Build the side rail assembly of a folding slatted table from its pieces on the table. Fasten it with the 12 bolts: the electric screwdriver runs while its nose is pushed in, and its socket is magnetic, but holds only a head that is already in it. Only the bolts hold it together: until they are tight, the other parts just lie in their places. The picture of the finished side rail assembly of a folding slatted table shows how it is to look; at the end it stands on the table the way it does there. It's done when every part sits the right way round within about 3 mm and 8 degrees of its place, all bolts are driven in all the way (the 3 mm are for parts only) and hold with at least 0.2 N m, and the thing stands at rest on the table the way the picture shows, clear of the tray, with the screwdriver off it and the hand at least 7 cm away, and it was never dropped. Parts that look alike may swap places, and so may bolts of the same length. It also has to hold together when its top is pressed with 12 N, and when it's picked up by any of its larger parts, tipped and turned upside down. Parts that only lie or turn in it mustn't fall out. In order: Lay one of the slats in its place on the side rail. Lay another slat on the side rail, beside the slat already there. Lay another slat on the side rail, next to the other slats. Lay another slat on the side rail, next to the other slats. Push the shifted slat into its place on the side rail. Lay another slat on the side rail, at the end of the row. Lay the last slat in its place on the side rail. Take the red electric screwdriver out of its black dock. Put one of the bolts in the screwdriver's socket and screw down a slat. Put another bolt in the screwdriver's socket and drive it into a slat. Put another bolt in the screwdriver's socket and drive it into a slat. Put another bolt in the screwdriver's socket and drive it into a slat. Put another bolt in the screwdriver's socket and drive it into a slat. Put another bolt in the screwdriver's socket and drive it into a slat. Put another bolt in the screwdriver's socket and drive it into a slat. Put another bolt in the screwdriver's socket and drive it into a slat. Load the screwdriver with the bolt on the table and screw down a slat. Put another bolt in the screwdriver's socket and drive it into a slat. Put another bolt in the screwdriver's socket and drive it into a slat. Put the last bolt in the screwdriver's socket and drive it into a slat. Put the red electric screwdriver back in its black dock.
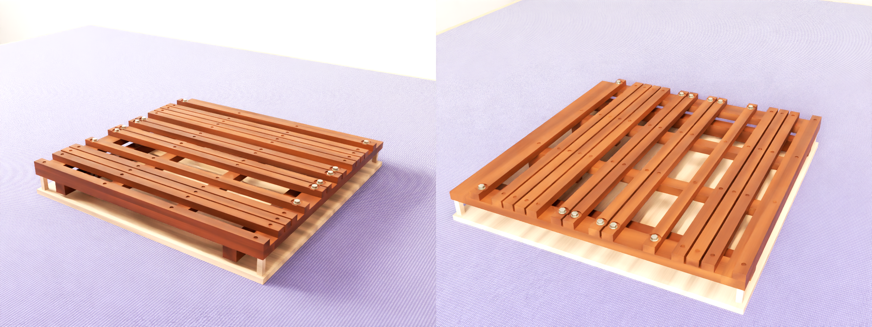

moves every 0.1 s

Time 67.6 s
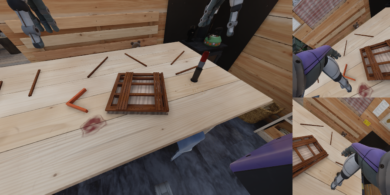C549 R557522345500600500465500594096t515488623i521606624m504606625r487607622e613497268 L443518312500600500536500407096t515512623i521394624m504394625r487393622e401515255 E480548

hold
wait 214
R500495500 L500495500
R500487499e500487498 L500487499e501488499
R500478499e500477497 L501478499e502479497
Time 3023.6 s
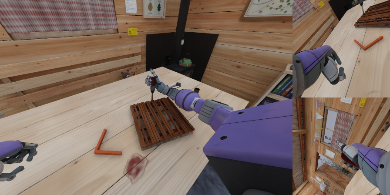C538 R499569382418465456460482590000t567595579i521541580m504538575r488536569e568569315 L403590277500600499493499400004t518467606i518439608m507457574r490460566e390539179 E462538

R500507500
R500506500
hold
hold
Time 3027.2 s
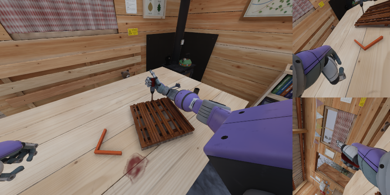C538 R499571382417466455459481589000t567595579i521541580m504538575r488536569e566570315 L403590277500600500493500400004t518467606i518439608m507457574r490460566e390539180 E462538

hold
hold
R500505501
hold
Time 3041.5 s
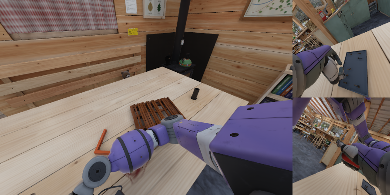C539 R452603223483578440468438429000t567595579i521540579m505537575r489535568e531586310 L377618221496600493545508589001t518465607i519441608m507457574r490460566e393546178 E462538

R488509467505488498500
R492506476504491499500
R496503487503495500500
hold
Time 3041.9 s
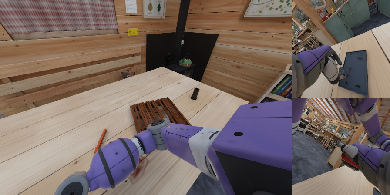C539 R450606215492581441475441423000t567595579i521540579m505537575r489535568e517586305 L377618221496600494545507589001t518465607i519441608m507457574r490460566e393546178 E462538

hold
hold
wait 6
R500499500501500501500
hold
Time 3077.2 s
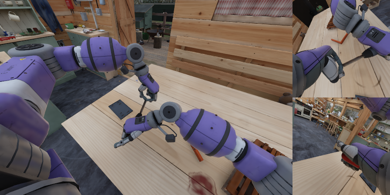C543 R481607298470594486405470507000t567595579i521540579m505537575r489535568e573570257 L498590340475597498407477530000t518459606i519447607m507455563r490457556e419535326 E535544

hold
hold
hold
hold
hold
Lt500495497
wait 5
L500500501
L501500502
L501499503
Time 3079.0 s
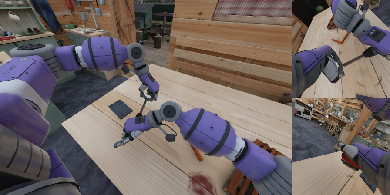C543 R481607298470594485405470507000t567595579i521540579m505537575r488535568e573570257 L499590341475597498407477530000t517459606i519447607m507455563r490457556e420535327 E535544

hold
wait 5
Lt500497498i500503498
Lt500499500i500501500
Lt500501500i500499500
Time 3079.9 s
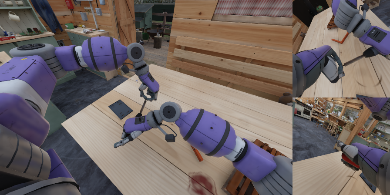C543 R480607298470594485405470507000t567595579i521540579m505537575r488535568e573570257 L499590341475597498407477530000t517459606i519447608m507455563r490457556e420535327 E535544

Lt500502500i500498500
Lt500503500i500497500
Lt500503500i499497500m500501502r500501502
Li499497500m500501506r500501505
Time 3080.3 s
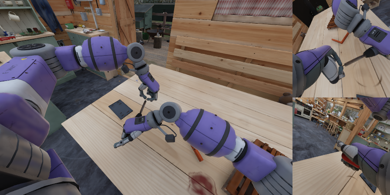C543 R480607298470594485405470507000t567595579i521540579m505537575r488535568e573570257 L499590341475597498407477530000t517462606i519444608m507455563r490457556e420535327 E535544

Lt500502500r500503506
Lt500504500i499496500m499500506r500502506
Lm500500502r500501505
Li500498500m500500502
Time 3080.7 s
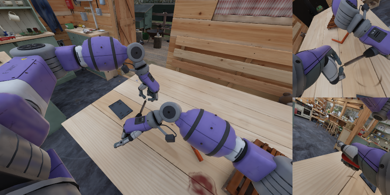C543 R480607298470594486405470507000t567595579i521540579m505537575r488535568e573570257 L499590341475597498407477530003t517466606i518440608m506456570r490460564e420535327 E535544

Lm500500502r500500502
hold
Lm500500502r500500501
Lm500500502
Lm500500502
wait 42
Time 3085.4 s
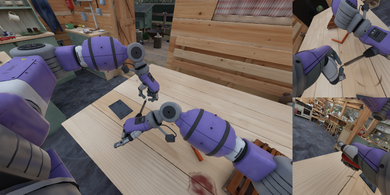C543 R480607298470594486405470507000t567595579i521540579m505537575r488535568e573570257 L499590341475597498407477530004t517467606i518439608m506456574r490460566e420535327 E535544

hold
hold
hold
hold
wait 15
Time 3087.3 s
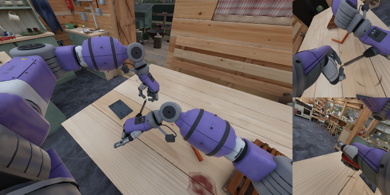C543 R480607298470594486405470507000t567595579i521540579m505537575r488535568e573570257 L499590341475597498407477530004t517467606i518439608m506456574r490460566e420535327 E535544

R500499498 L501500502
R498500492 L504499509
R499500485501501500500 L509499514500498499500
R508498481503505500500 L518502512502491495500
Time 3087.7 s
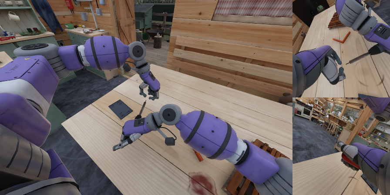C543 R480608295470594486405470507000t567595579i521540579m505537575r488535568e574571255 L501590344476597498407477529004t517467606i518439608m506456574r490460566e423535328 E535544

R522494482505511501500 L527506506505483491500e501500501
R537489486507517502500 L533509497506476488500
R546485489508520503500 L532509490505474487500
R552483491509522505500 L527508489503477488500
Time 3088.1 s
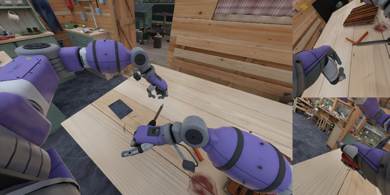C543 R494602289466594502409466525000t567595579i521540579m505537575r489535568e591568239 L513592344491600500400491497004t517467606i518439608m506456574r490460566e422535327 E535544

R551485491508521506500 L519505492501485491500
R553485492508521507500i500499493 L511502495501492495500
R553485491508521508500e523488429
R553485491508521509500
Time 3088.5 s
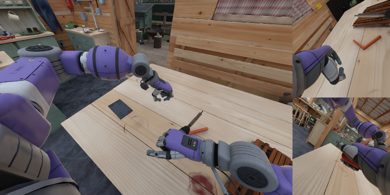C543 R515596286460588525425453547000t567595579i521539579m505537574r489535568e604565210 L519593342499600501401499483004t517467606i518439608m506456574r490460566e422537327 E535544

R553485491507520511500
R553487492506519512500
R554488494506519513500
R552489495506518513500
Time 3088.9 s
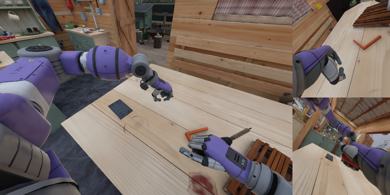C543 R537590283455577545450437560000t567595579i521539579m505537574r489535568e605560183 L519594342499600501401499483004t517467606i518439608m506456574r490460566e422537327 E535544

R550488495506517513500e484503455
R548486494506516514500e484501462
R549485493506515515500
R551485492506515517500
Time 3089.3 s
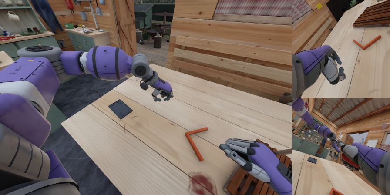C543 R558583281454564562480425562000t567595579i521539579m505537574r489535568e598560165 L519594342499600501401499483004t517467606i518439608m506456574r490460566e422537327 E535544

R552486492506514518500
R553486492507514519500
R553486492507513520500
R554486492506512521500
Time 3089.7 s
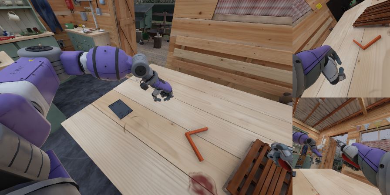C543 R581577278453544576514418556000t566595579i521539578m505537574r489535568e590566157 L519594342499600501401499483004t517467606i518439608m506456574r490460566e422537327 E535544

R553486493506510522500m500502492
R553486494506509523500
R550487494506508522500
R551487494506507523500
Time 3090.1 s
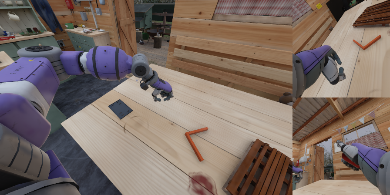C543 R603570275453523585546424546000t566595579i521539578m505537574r488535568e588569157 L519594342499600501401499483004t517467606i518439608m506456574r490460566e422537327 E535544

R552487493506505524500
R551486493506504523500
R551486494506503523500
R552486495506502524500
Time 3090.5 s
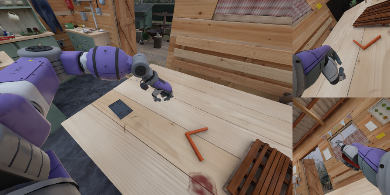C543 R625564272455499589572441536000t566595579i521539578m505537574r488535568e590570161 L519594342499600501401499483004t517467606i518439608m506456574r490460566e422537327 E535544

R552485496506501524500
R552486496506499524500
R553487495507498524500
R544497496506498520500
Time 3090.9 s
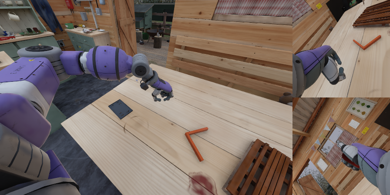C543 R647557270458475587588466532000t566595579i521539578m505537574r488535568e596567169 L519594342499600501401499483004t517467606i518439608m506456574r490460566e422537327 E535544

R535507497504498516500i501500493
R520517500502498510500
R507521502
R500521502500500501500i500500493
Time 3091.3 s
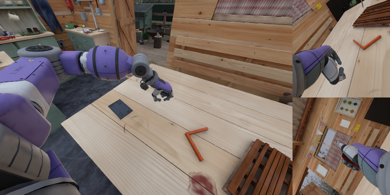C543 R657563269461465585592479533000t566595579i522538578m505537574r488535568e598570177 L519594342499600501401499483004t517467606i518439608m506456574r490460566e422537327 E535544

R499517501
R499510500i500500493
hold
R500500500
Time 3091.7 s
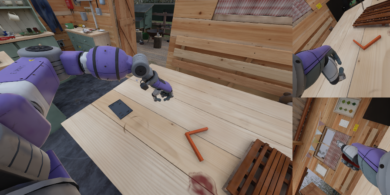C543 R657568269461464585592479533000t566595579i521538577m505537574r488535568e597572178 L519594342499600501401499483004t517467606i518439608m506456574r490460566e422537327 E535544

R500499500499500500500
hold
hold
hold
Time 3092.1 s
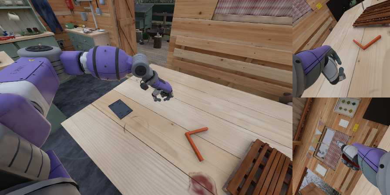C543 R657568269461465585592479533000t566595579i521538577m505537574r488535568e597572178 L519594342499600501401499483004t517467606i518439608m506456574r490460566e422537327 E535544

hold
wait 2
E491499
E469497
E437494
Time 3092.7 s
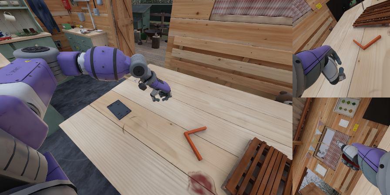C543 R656568272460465584591479535000t566595579i521538577m505537574r488535568e598572180 L517594342499600501402499482004t517467606i518439608m506456574r490460566e421537326 E533544

E404491
E376489
E356487
E348486
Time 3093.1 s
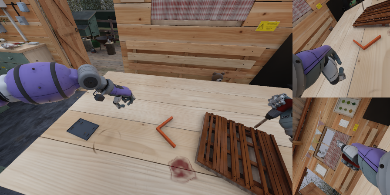C541 R631567331429465561570479568000t566595579i521538577m505537574r488535568e614571223 L475593339499600500417499444004t517467606i518439608m506456574r490460566e393536286 E507541

E350486
E361487
E384489
R500499500500500499500 E415492
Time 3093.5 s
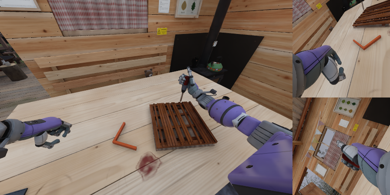C539 R546568383407465508516479596000t566595579i521538577m505537574r488535568e596572287 L415594299499600499466499406004t517467606i518439608m506456574r490460566e380537207 E472538

hold
hold
hold
hold
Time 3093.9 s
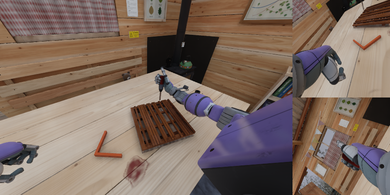C538 R513567393407465487495479598000t566595579i521538577m505537574r488535568e583572309 L404593281499600499488499401004t517467606i518439608m506456574r490460566e390536184 E462537

hold
hold
hold
hold
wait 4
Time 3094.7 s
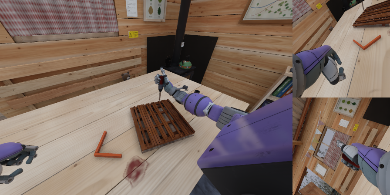C538 R513567393407465487494479598000t566595579i521538577m505537574r488535568e583572310 L404593281499600499488499401004t517467606i518439608m506456574r490460566e390536184 E462537

hold
hold
hold
hold
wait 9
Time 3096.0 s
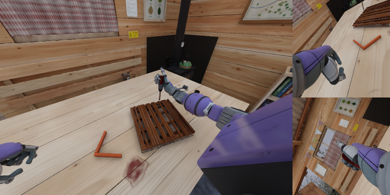C538 R513567393407465487494479598000t566595579i521538577m505537574r488535568e583572310 L404593281499600499488499401004t517467606i518439608m506456574r490460566e390536184 E462537

hold
hold
hold
hold
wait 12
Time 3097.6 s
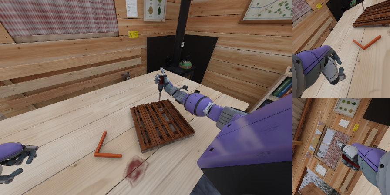C538 R513567393407465487494479598000t566595579i521538577m505537574r488535568e583572310 L404593281499600499488499401004t517467606i518439608m506456574r490460566e390536184 E462537

hold
hold
hold
hold
hold
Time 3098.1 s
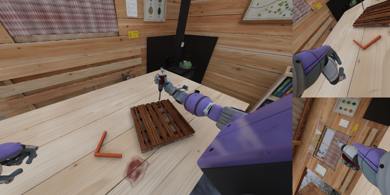C538 R513567393407465487494479598000t566595579i521538577m505537574r488535568e583572310 L404593281499600499488499401004t517467606i518439608m506456574r490460566e390536184 E462537

hold
hold
hold
hold
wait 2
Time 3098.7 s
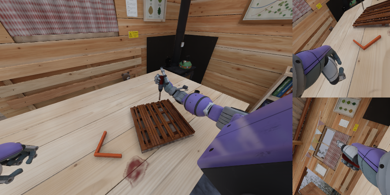C538 R513567393407465487494479598000t566595579i521538577m505537574r488535568e583572310 L404593281499600499488499401004t517467606i518439608m506456574r490460566e390536184 E462537

hold
hold
hold
hold
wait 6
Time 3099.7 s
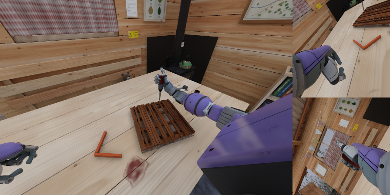C538 R513567393407465487494479598000t566595579i521538577m505537574r488535568e583572310 L404593281499600499488499401004t517467606i518439608m506456574r490460566e390536184 E462537

hold
hold
hold
hold
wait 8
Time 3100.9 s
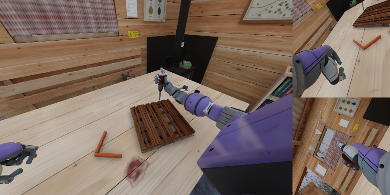C538 R513567393407465487494479598000t566595579i521538577m505537574r488535568e583572310 L404593281499600499488499401004t517467606i518439608m506456574r490460566e390536184 E462537

hold
hold
hold
hold
Ri501500493
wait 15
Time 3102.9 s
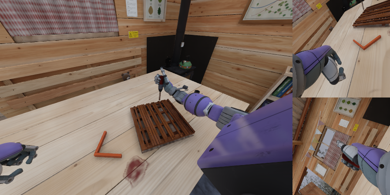C538 R513567393407465487494479598000t566595579i522538577m505537574r488535568e583572310 L404593281499600499488499401004t517467606i518439608m506456574r490460566e390536184 E462537

hold
hold
hold
hold
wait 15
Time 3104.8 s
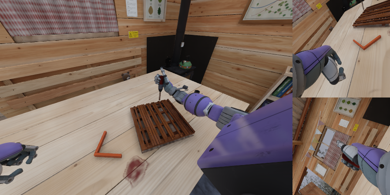C538 R513567393407465487494479598000t566595579i522538577m505537574r488535568e583572310 L404593281499600499488499401004t517467606i518439608m506456574r490460566e390536184 E462537

hold
hold
hold
hold
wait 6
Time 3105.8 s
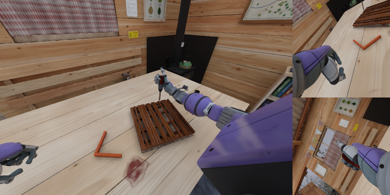C538 R513567393407465487494479598000t566595579i522538577m505537574r488535568e583572310 L404593281499600499488499401004t517467606i518439608m506456574r490460566e390536184 E462537

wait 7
R499500500
R499503501
R498506501
R498504501
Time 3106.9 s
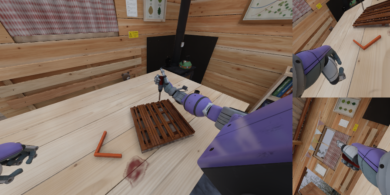C538 R512569393407465487494479598000t566595579i522538577m505537574r488535568e582572310 L404593281499600499488499401004t517467606i518439608m506456574r490460566e390536184 E462537

hold
hold
hold
hold
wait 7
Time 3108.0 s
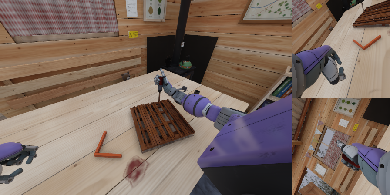C538 R512569393407465487494479598000t566595579i522538577m505537574r488535568e581573310 L404593281499600499488499401004t517467606i518439608m506456574r490460566e390536184 E462537

hold
hold
hold
hold
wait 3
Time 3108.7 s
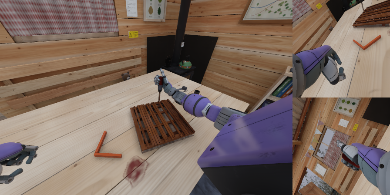C538 R512569393407465487494479598000t566595579i522538577m505537574r488535568e581573310 L404593281499600499488499401004t517467606i518439608m506456574r490460566e390536184 E462537

hold
hold
hold
hold
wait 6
